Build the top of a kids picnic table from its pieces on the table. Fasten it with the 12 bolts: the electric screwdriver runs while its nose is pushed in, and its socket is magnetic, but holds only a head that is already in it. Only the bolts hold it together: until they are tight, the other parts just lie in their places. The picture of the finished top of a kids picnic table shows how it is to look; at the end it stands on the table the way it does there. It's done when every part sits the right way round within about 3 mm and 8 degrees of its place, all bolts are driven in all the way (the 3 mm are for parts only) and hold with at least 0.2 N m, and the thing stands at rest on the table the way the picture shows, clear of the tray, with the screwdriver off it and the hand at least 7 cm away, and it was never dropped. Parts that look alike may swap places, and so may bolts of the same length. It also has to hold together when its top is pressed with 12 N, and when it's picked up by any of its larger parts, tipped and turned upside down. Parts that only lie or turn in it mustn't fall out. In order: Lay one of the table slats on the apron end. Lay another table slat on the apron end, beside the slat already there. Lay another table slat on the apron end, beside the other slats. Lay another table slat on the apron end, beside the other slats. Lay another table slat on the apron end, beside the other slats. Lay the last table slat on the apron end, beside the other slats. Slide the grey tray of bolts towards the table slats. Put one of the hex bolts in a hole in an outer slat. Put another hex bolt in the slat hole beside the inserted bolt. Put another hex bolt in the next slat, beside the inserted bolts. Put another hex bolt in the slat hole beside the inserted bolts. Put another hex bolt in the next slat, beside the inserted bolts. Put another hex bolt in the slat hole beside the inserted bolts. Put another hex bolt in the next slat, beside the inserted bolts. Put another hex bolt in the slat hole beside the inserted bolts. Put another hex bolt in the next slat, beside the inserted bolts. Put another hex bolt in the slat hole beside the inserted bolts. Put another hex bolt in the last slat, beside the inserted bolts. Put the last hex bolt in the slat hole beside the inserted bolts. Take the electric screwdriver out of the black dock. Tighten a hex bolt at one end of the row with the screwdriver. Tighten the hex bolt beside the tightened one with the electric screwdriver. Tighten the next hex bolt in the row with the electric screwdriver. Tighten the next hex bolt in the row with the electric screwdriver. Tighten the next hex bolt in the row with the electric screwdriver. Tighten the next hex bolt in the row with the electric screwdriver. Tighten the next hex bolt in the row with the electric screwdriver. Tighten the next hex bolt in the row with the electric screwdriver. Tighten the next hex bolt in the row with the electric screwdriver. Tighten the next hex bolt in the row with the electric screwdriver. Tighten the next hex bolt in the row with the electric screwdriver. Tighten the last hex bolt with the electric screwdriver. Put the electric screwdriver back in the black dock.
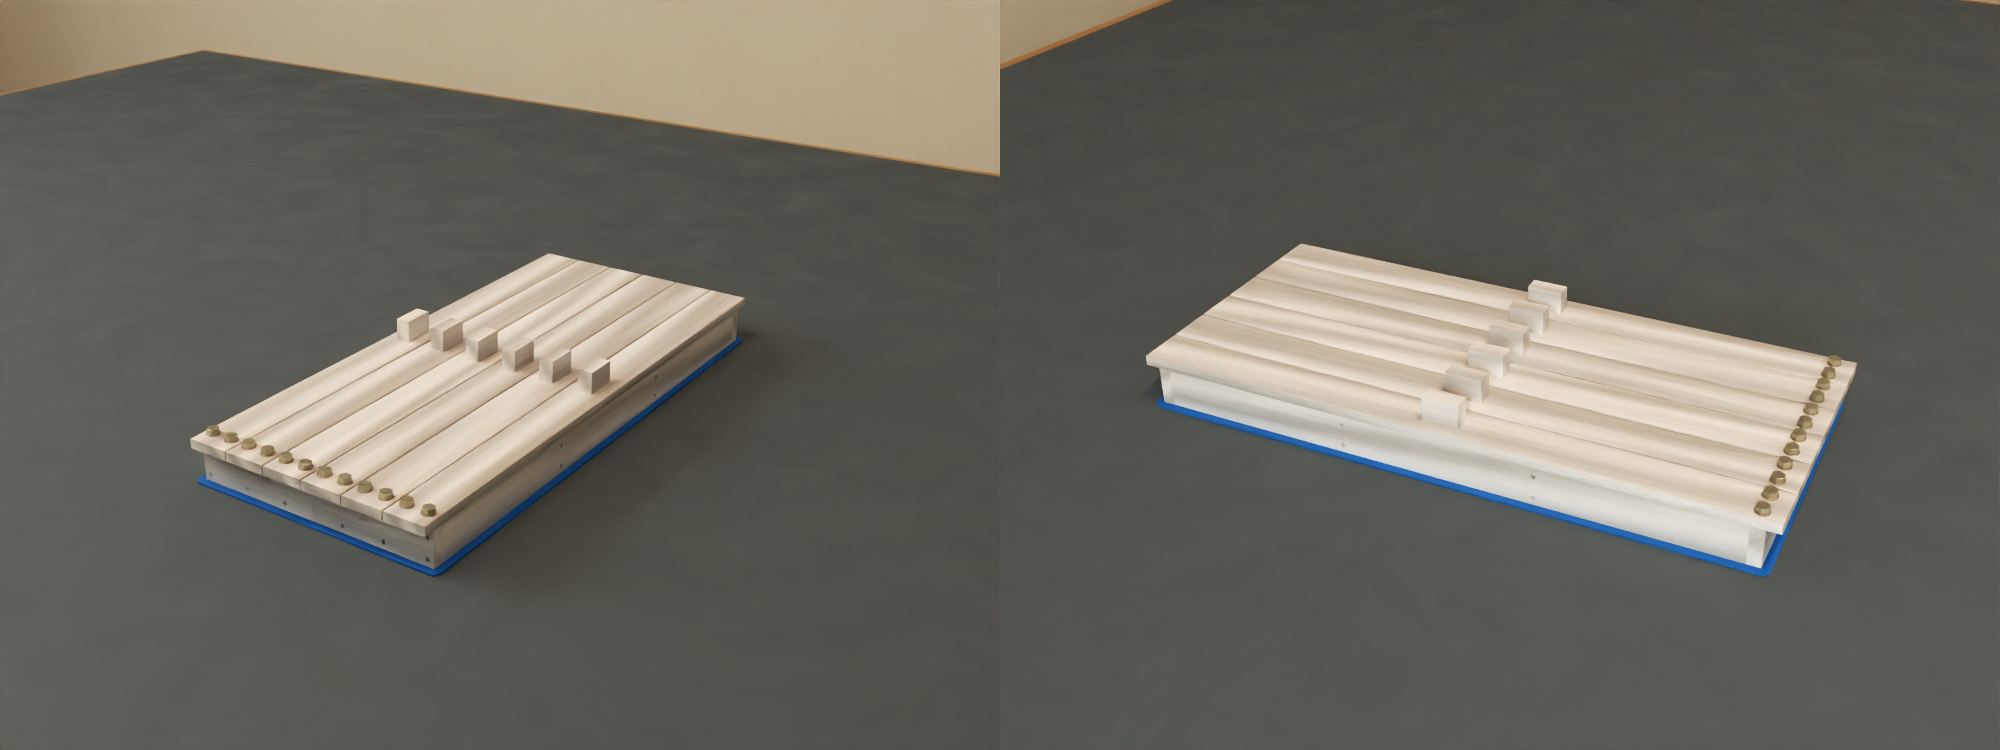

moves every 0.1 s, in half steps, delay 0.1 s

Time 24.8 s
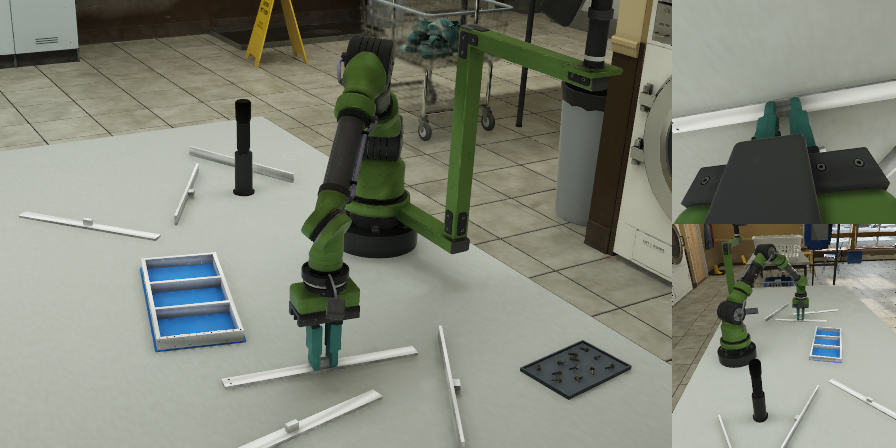C523 R497691558500600500594500535017e512589619

R499466509500498500500
R496452514500496500500
R480448520500488500500
R462452530500478500500
R441462541500466500500
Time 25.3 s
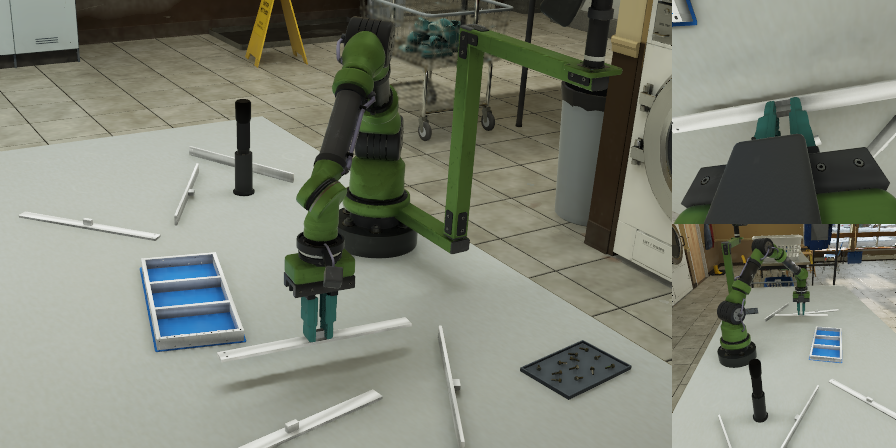C523 R493680562500600500591500542017e512583625

R425472547502456501500
R417480551503452499500
R412484553501450498500
R410488552500448500500
R410490552502448501500
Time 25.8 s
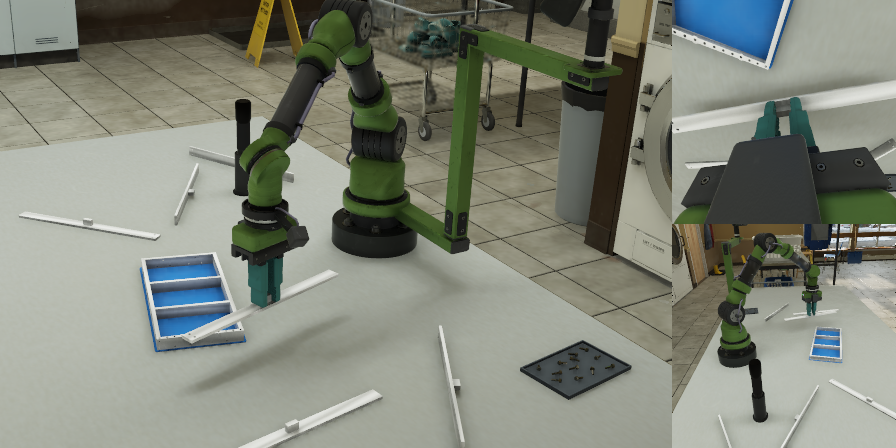C523 R471673575501600500565500576017e502577635

R411492554502448501500
R411496554500448500500
R411500554500448500500
R409504553502448501500
R409508553502450501500
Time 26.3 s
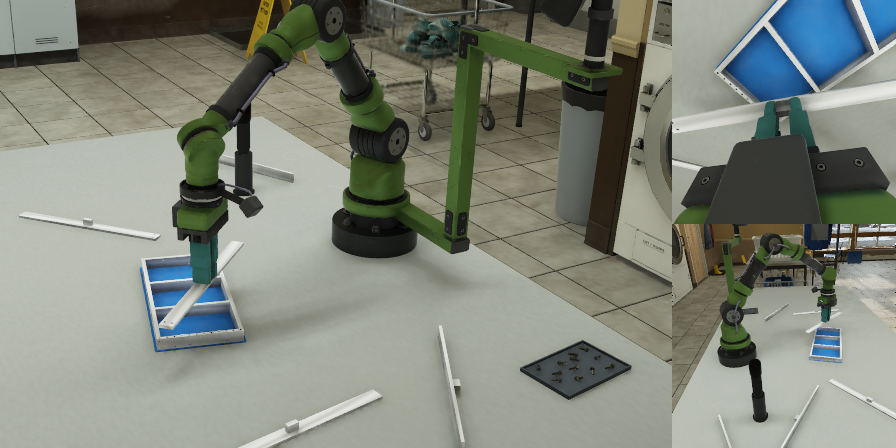C523 R446672590500600501520499598017e491577642

R413510551499450502500
R422516545499454502500
R434520536500462500500
R453526525500474500500
R471530515499484502500
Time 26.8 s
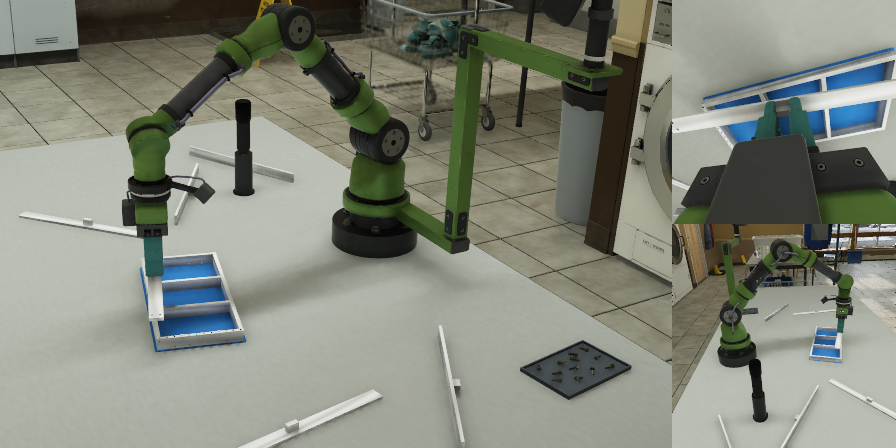C523 R424677602500600500478500597017e477583647

R488532507
R497528501502498501500
R500520500
R500512500500500500500
hold
